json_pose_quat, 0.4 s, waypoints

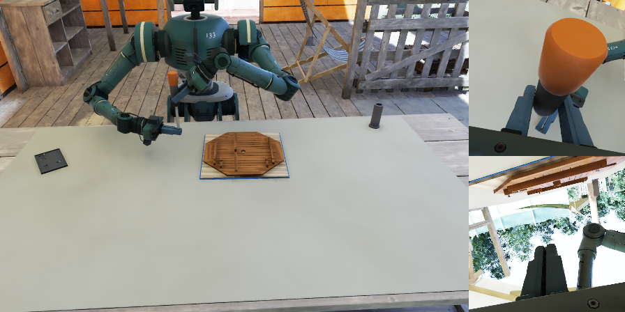R 411 -73 118, 17 98 -10, -98 17 0, 2. L 429 -67 267, 13 -79 -60, -99 -17 0, 29. Base. Camera 1610 95 793, -83 3 -55, 5 100 -1
{"right": {"position": [0.411, -0.073, 0.118], "rotation": [0.513, -0.478, 0.569, 0.430], "gripper": 0.002}, "left": {"position": [0.429, -0.067, 0.267], "rotation": [0.288, 0.684, -0.578, 0.339], "gripper": 0.029}, "base": [0.000, 0.000, 0.000]}

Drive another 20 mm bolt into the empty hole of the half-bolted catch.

{"right": {"position": [0.424, -0.078, 0.122], "gripper": 0.003}, "left": {"position": [0.429, -0.067, 0.268], "rotation": [0.289, 0.684, -0.578, 0.340], "gripper": 0.000}}
